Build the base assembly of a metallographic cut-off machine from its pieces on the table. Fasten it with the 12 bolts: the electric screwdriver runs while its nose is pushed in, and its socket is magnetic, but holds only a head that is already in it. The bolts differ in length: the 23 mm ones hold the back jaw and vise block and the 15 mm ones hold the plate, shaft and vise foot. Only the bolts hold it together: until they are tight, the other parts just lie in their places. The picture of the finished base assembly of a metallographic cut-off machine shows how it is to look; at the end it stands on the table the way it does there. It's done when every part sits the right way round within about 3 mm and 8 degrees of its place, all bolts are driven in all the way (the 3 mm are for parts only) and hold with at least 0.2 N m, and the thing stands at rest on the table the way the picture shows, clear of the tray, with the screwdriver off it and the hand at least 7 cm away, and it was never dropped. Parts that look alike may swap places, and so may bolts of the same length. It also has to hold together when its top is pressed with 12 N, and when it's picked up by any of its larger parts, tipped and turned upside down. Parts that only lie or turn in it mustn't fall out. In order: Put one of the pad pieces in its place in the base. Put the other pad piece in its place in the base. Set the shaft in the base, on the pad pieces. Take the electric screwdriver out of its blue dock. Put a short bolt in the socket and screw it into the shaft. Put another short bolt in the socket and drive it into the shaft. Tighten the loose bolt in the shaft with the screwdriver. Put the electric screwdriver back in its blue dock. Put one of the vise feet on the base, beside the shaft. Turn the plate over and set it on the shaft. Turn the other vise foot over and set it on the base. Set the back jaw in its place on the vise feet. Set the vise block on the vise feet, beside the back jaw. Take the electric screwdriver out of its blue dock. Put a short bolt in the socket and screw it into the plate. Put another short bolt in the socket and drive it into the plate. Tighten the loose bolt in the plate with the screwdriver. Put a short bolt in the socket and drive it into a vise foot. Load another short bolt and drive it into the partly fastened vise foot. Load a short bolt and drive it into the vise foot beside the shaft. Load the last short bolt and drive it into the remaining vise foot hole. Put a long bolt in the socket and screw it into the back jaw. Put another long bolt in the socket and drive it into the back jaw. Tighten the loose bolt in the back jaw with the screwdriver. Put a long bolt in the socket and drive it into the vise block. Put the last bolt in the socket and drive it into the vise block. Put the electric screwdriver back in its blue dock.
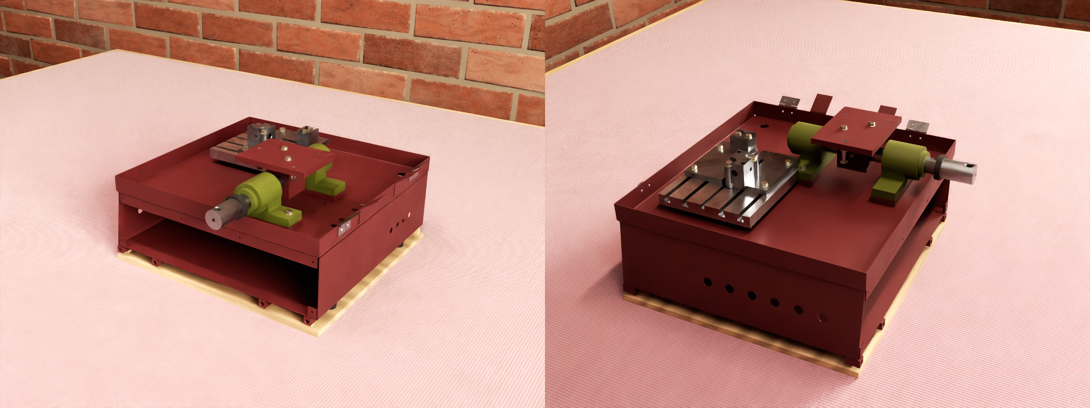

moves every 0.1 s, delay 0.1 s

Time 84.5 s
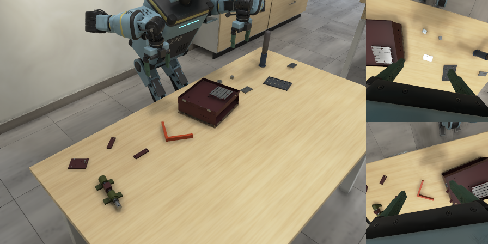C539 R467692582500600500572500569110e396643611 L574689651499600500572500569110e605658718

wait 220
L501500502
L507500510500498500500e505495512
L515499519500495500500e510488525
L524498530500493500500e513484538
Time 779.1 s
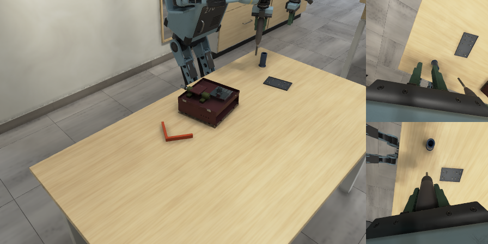C539 R606686689500600500596500473036e537628654 L659689718500600500446500416025e663648794

B509462500
B509461500
B509461500
B509461500
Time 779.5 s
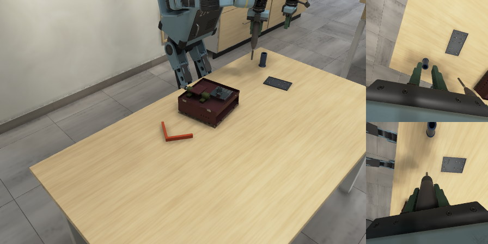C539 R597686674500600500596500473036e528628640 L650689703500600500446500416025e654648779

B509462500
B509463500
B509464500
B508465500
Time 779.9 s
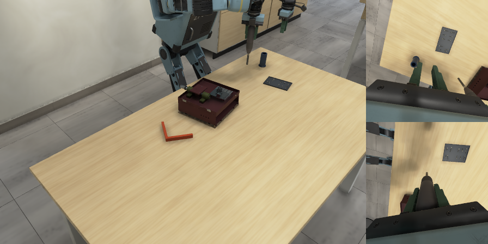C539 R588686660500600500596500473036e519628625 L641688689500600500446500416025e645648765

B508467500
B507469500
B507471500
B506474500
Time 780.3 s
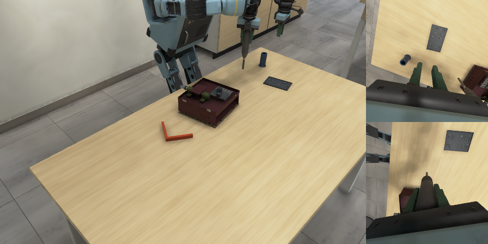C539 R580686647500600500596500473036e512628612 L633688676500600500446500416025e637648752

B505477500
B504480500
B504483500
B504486500
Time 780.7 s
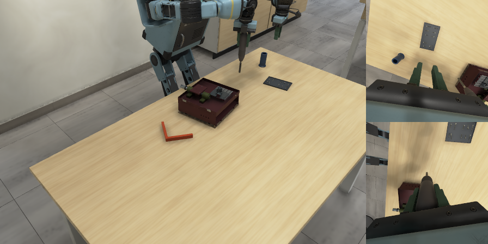C539 R575686638500600500596500473036e506629603 L627688667500600500446500416025e632648743

B503490500
B501494500
hold
hold
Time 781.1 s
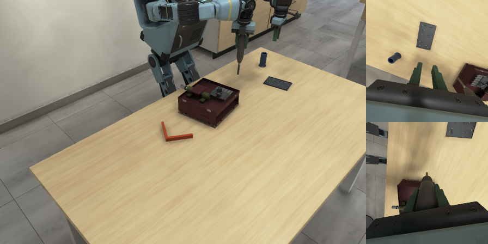C539 R572686633500600500596500473036e503629599 L625689663500600500446500416025e629648739

hold
hold
hold
hold
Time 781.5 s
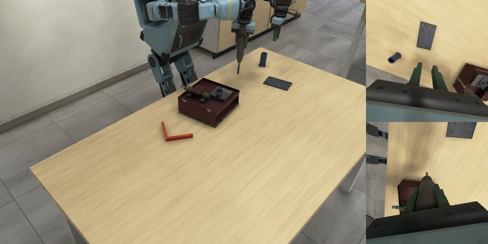C539 R572686634500600500596500473036e503628599 L625689663500600500446500416025e629648739

hold
hold
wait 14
R499496500 L500503500
R498488499 L501513500
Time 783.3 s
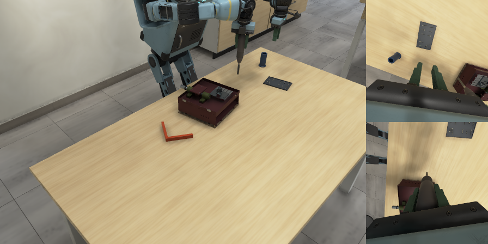C539 R572686634500600500596500473036e503629599 L625688663500600500446500416025e629648739

R496478498 L501525500
R496470496 L501540499
R496467495 L501550499
R496473495 L501554501
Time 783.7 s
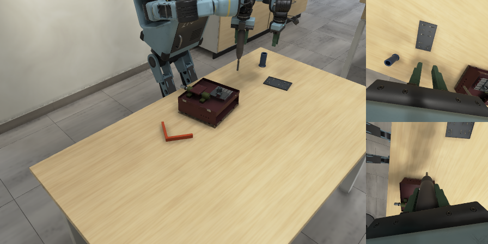C539 R571678633500600500596500473036e502625599 L625699663500600500446500416025e629653739

R497480497 L500553502
R498487499 L499553502
R498491499 L499553502
R499493500 L500552502
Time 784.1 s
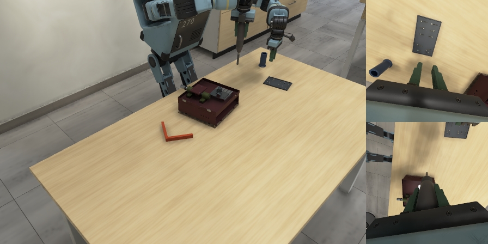C539 R570669631500600500596500473036e500621599 L625722663500600500446500416025e628664740

R499494500 L500547502
L500536501
L500524501
L500511500
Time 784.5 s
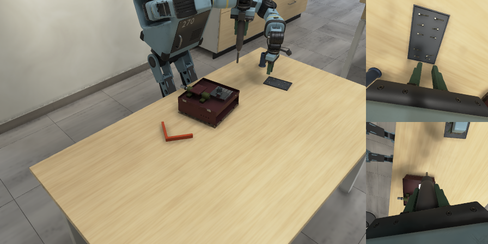C539 R569667631500600500596500473036e499621599 L625742664500600500446500416025e625673740

hold
hold
hold
hold
L500500500
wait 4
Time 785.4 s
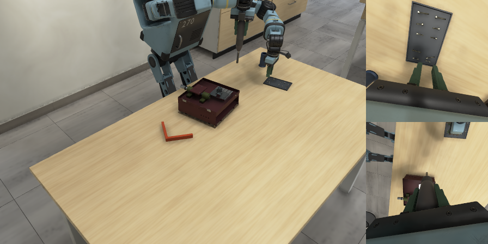C539 R569667631500600500596500473036e499621599 L625745664500600500446500416025e625675740

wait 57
L500502500
L500512499e499502496
L499521498
L499521499
L500517500
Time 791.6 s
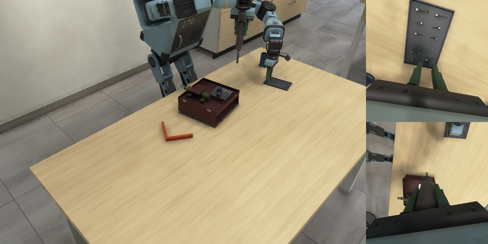C539 R569667631500600500596500473036e499621599 L625750663500600500446500416025e624676738

L499513501
L499508501
L500504500
L500503500
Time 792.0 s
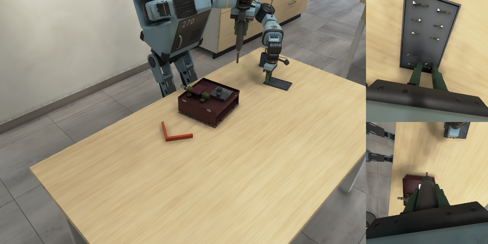C539 R569667631500600500596500473036e499621599 L625756664500600500446500416025e623679738

hold
L500500500500500500494
hold
hold
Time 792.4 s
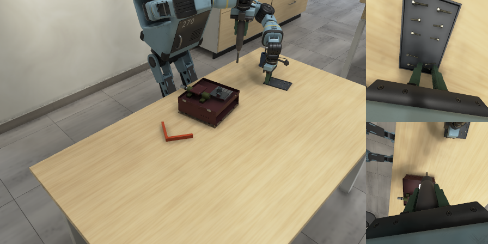C539 R569667631500600500596500473036e499621599 L625757663500600500446500416020e623679737

L500500500500500500495
hold
hold
hold
L500500500500500500496
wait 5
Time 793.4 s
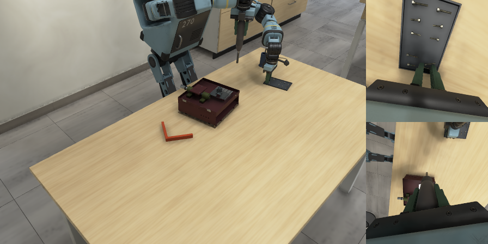C539 R569667631500600500596500473036e499621599 L625757663500600500446500416018e623679737

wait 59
L502494499
L505487496
L514488491
L522496486
L520504486
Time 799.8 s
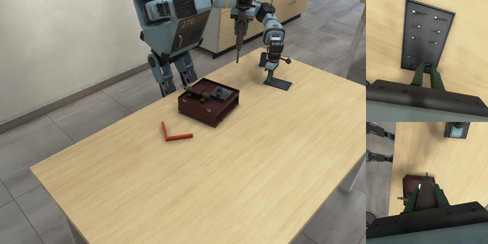C539 R569667631500600500596500473036e499621599 L628753661500600500446500416018e623677736

L511508491
L504509496
L502507499
L500504500
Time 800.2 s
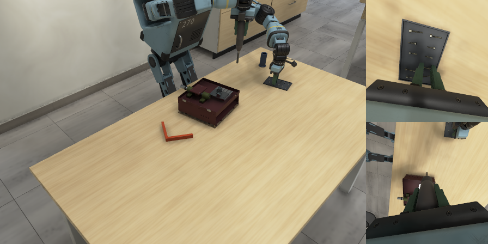C539 R569667631500600500596500473036e499621599 L634756657500600500446500416018e621678730

L500502501
hold
hold
hold
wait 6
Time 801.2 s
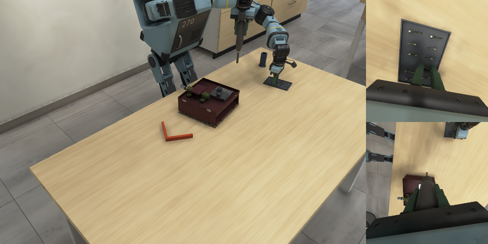C539 R569667631500600500596500473036e499621599 L634757657500600500446500416018e621679730

hold
L500501500500500500514
L500501500500500500503
L500501500500500500505
L500501500
hold
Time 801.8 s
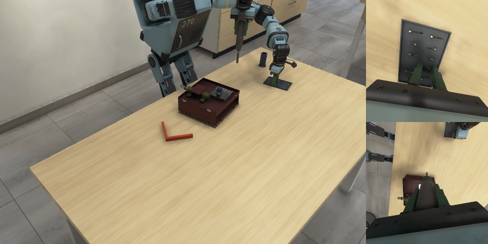C539 R569667631500600500596500473036e499621599 L634757657500600500446500416023e621679730

hold
L500496500
L500486501500501500500
L500480500500509500503
L500484500500524500503
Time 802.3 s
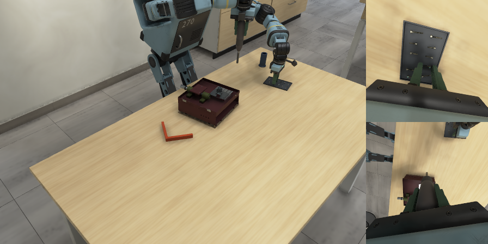C539 R569667631500600500596500473036e499621599 L634753658500600500444500417023e622678731

L501490500500536500493
L501494501500541500500
L501496501500542500500
L501497502500542500500
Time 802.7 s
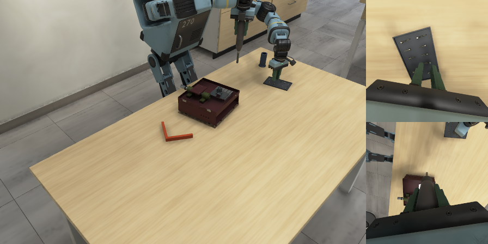C539 R569667631500600500596500473036e499621599 L634749658500600500410500457020e623674732

L500497502500543500496
L501497501500543500500
L502496501500542500500
L502496502500539500500
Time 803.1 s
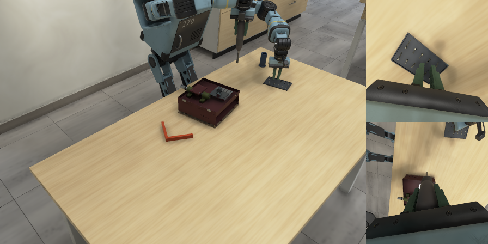C539 R569667631500600500596500473036e499621599 L634747658500600500402500520016e624672732

L501496501500533500500
L500498500500525500500
L500499500500516500503
hold
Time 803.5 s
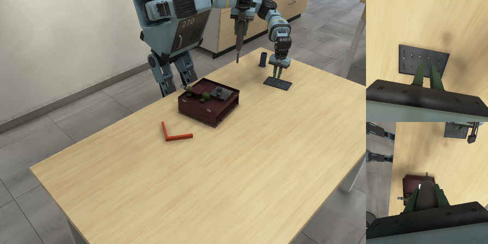C539 R569667631500600500596500473036e499621599 L635746659500600499420500560017e624671733

L500500500500501500495
hold
hold
hold
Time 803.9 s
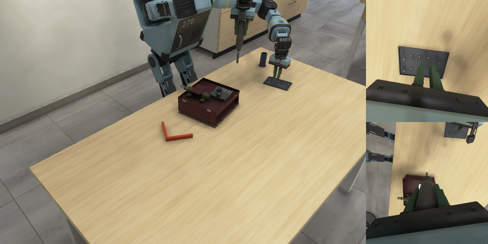C539 R569667631500600500596500473036e499621599 L635746659500600499422500563014e624671733

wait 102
L500503500500499500497
L499512500500496500507
L498521500500494500500
L498521500500496500500
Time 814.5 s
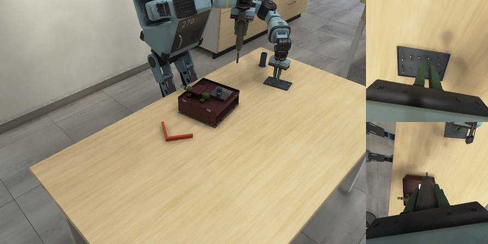C539 R569667631500600500596500473036e499621599 L635750659500600500420500560011e624672732

L499516500500498500500
L499510500
L500507500
L500504501
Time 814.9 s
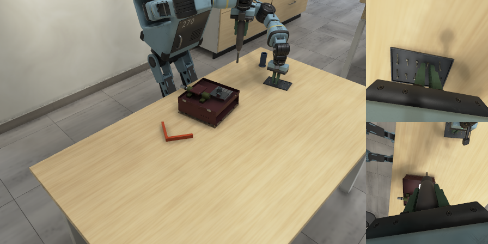C539 R569667631500600500596500473036e499621599 L634756658500600499418500557011e622676731

L499503501
hold
hold
L500502501500500500497
hold
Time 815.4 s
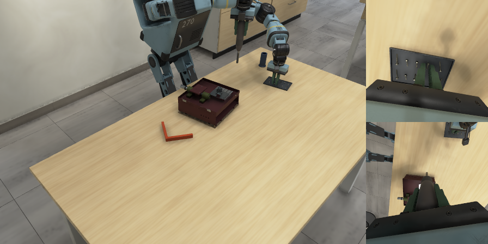C539 R569667631500600500596500473036e499621599 L634757659500600499418500557010e622676731

L501502500
hold
hold
L500502500500500500495
hold
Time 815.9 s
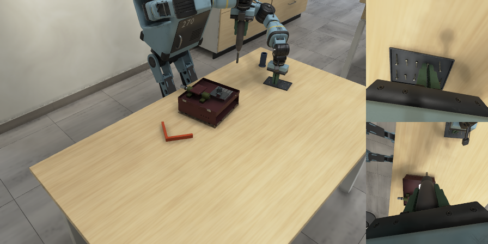C539 R569667631500600500596500473036e499621599 L634757659500600499418500557003e622676731

hold
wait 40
R504499504e504496504 L500494500500500501500
R510499509 L499482499499500502500
R512498511 L490470495494501506500e508486513
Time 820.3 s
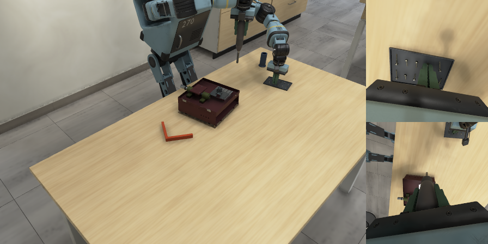C539 R570667632500600500596500473036e500620600 L634756659499600500418500557002e622676731

R509498509 L475466491487502512500
R506499507 L462469486482503518500
R504499504 L454477484479504522500
R504499503 L451480484477504523500
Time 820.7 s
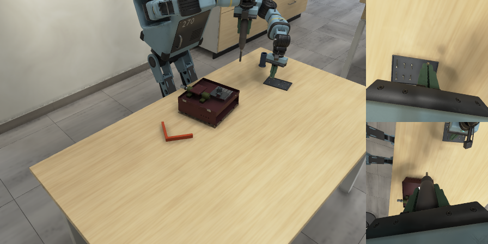C539 R574667636500600500596500473036e504620603 L624742655483597483420497560002e625672739

R503498503 L451478484476504523500
L452477484475504522500
L452477484475503522500
L453477484475503522500
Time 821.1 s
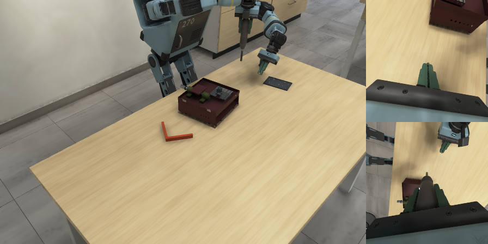C539 R575667637500600500596500473036e506620604 L604733648453575454425493566002e624680749

L454476483474503522500
L456477484475502521500
L459478487476501520500
L467482490480500516500
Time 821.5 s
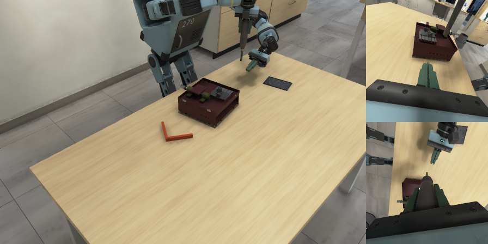C539 R575667637500600500596500473036e506620604 L584723641433536436430496571002e617695753

L477487492485500512500
L487492494491500507500
hold
hold
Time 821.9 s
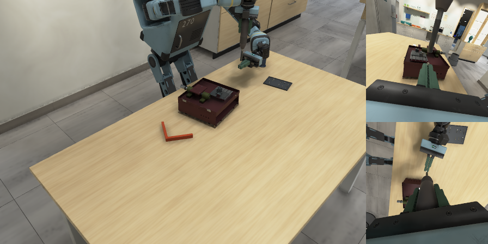C539 R575667637500600500596500473036e506620604 L574716637428509431430500572002e607706752

hold
hold
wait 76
R500500501
R498504501
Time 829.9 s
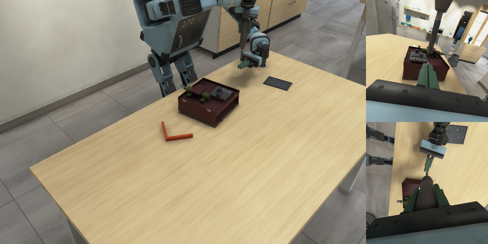C539 R575667637500600500596500473036e506620604 L574716637428508431430500572002e607706752

R497507501
R497508501
R498507501
R499506501
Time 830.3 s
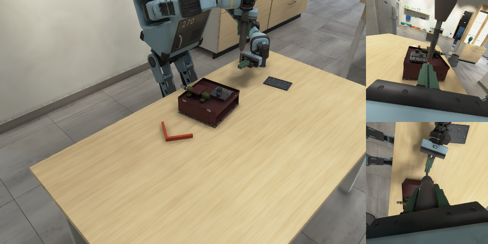C539 R574671637500600500596500473036e505621603 L574716637428508431430500572002e607706752

R500504501
R500503500
R500503500
R499504500
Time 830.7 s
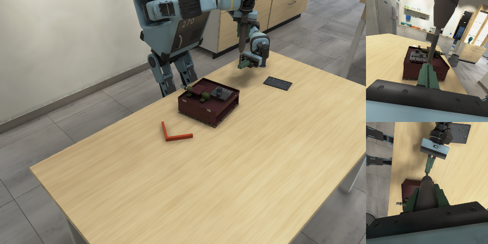C539 R574673637500600500596500473036e505622603 L574716637428508431430500572002e607706752

R499504500
R499504500
R499503501
R499502501
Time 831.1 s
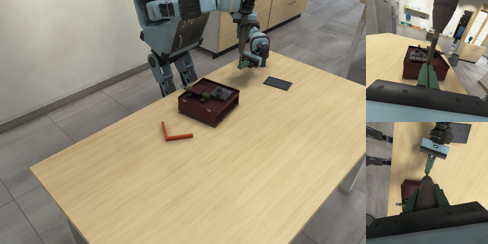C539 R574675637501600500596499473036e505623602 L574717637428509431430500572002e607706752

hold
L500497500
hold
R499499500
R500498500
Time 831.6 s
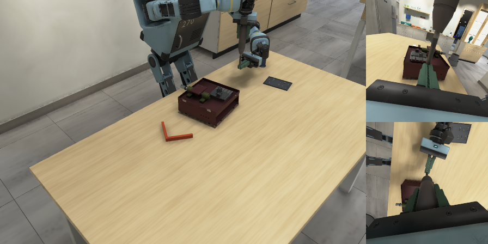C539 R574675637501600500596499473036e505623602 L574717637428509431430500572002e607706752

R500498500
hold
R499499500
hold
hold
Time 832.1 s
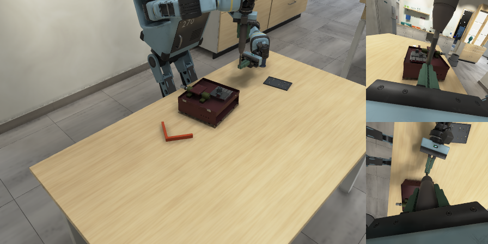C539 R574674637501600500596499473036e505623602 L574716637428508431430500572002e607706752

hold
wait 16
R500500501
L500500500500500500514
L500500500500500500511
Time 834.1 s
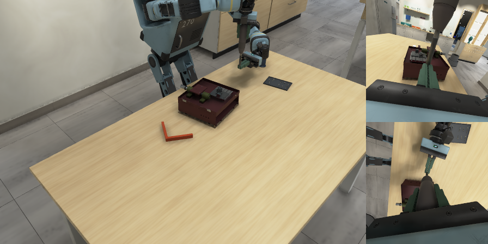C539 R574674637501600500596499473036e505623602 L574717637428508431430500572002e607706752

hold
hold
hold
hold
R500498500
